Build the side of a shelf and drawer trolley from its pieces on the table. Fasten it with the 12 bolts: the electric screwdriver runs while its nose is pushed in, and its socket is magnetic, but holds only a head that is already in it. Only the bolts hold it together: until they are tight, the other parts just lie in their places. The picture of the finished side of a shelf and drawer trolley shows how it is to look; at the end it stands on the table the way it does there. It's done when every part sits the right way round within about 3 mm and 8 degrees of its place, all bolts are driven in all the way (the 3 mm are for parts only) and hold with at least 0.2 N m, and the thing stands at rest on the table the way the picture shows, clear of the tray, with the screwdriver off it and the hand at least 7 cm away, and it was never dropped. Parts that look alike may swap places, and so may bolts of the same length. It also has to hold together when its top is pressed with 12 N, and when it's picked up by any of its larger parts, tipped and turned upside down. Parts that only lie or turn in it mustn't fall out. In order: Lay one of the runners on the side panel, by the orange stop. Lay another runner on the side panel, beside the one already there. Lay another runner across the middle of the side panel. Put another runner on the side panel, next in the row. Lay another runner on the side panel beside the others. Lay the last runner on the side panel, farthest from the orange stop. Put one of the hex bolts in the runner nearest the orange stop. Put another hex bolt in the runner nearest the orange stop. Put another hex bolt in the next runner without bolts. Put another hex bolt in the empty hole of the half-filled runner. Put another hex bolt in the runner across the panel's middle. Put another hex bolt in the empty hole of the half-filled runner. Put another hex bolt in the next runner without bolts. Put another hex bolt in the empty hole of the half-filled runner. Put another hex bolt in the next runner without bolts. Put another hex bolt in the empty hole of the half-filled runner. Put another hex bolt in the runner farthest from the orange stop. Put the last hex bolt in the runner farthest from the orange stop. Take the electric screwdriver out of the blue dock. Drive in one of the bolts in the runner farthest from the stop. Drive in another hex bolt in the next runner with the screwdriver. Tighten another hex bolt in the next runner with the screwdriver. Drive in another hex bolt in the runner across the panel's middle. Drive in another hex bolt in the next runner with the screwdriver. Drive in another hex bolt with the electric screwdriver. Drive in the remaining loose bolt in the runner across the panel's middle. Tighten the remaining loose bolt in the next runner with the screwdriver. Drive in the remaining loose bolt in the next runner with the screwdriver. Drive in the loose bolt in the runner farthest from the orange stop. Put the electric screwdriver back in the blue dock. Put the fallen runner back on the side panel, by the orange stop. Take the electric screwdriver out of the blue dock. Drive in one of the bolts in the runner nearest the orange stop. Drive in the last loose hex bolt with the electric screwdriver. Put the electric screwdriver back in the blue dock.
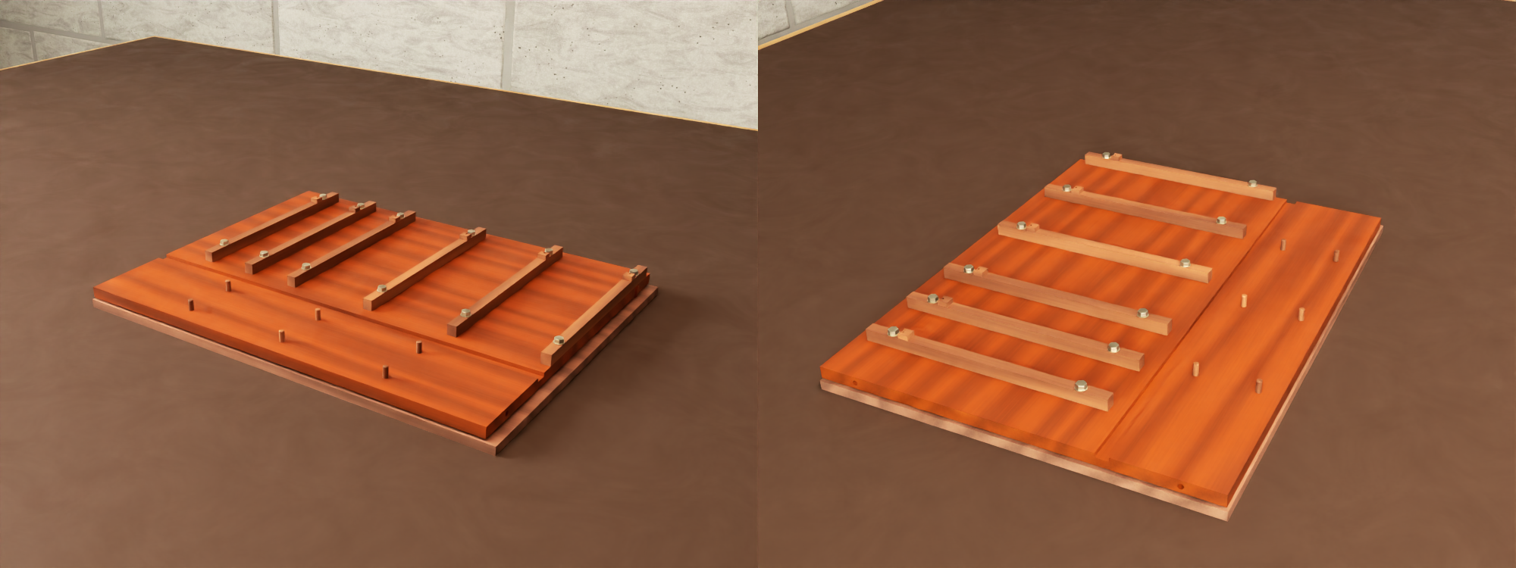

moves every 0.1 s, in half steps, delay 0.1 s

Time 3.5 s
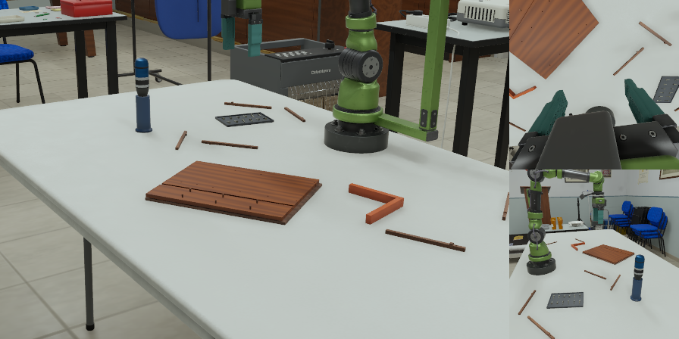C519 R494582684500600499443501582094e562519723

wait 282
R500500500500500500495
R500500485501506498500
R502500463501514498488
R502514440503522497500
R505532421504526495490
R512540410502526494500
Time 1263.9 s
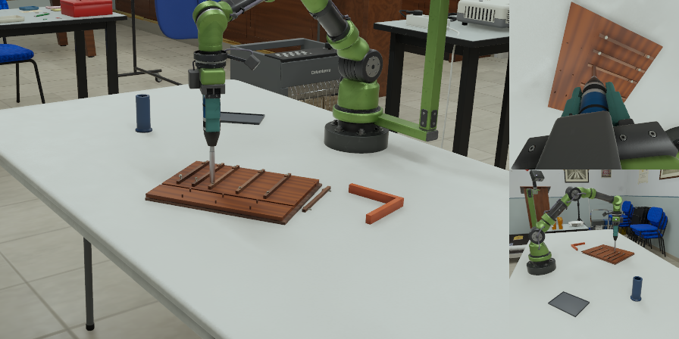C519 R479613633501600500484500599037e529542691

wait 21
R500494500500502500500
R502486501500508500500
R495478503500508500500
R470476510500502500500
R449480519500496500500
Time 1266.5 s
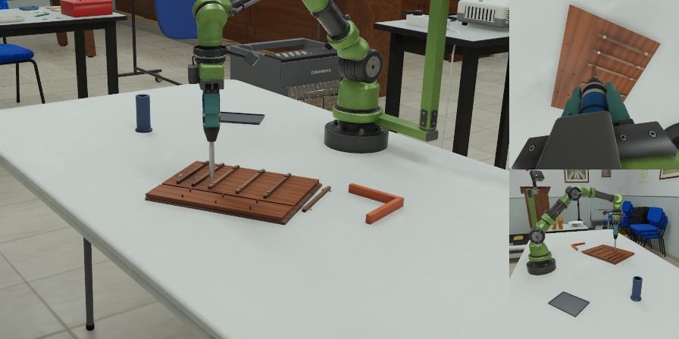C519 R478610633501600500487500599037e529542691

R447488521499494502500
R458496516499494502500
R479500507
R493500502
hold
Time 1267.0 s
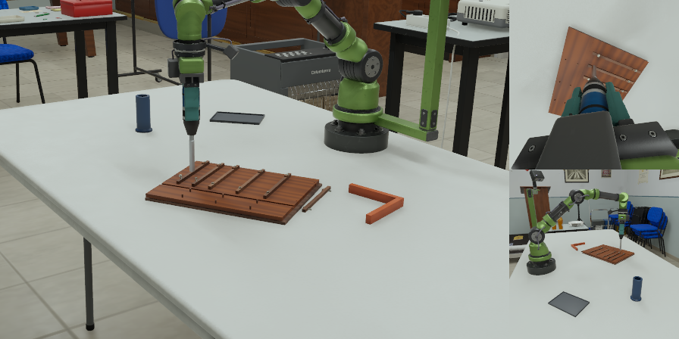C519 R468608637500600500484500599037e524546691

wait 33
R502498501
R506502500
R511506499
R513508499
R509508498
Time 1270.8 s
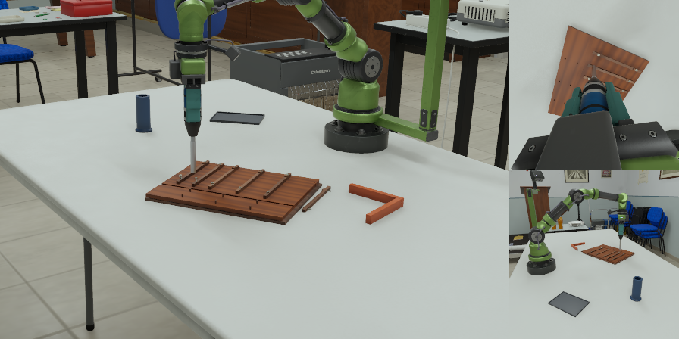C519 R469609637500600500484500599037e525545692

R504506499
R502504499
R500502500
R500502500
hold
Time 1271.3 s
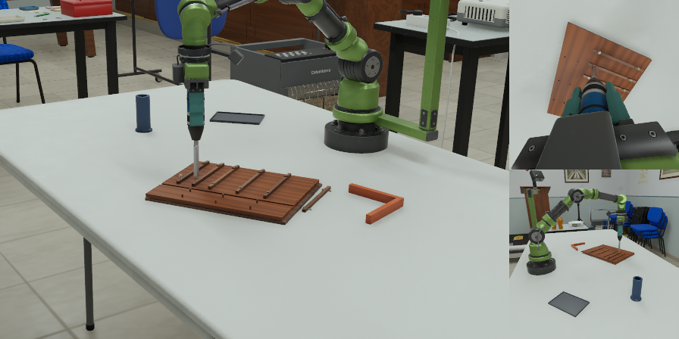C519 R470611636500600500484500599037e525545692

R500502500
hold
R499500502
hold
hold
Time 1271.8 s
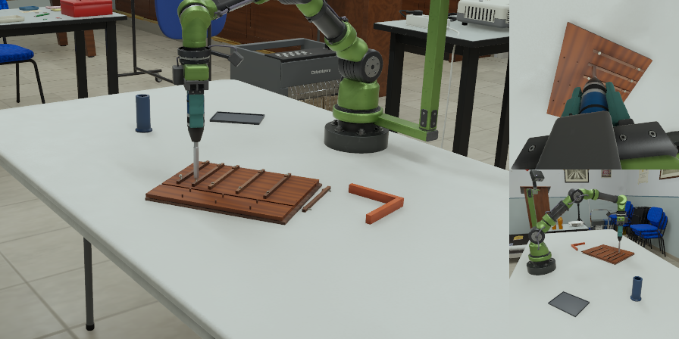C519 R470612637500600500484500599037e525545692

hold
R502498501500510500500
R502498501500550500500
R502498501500588500500
R500500500500606500500
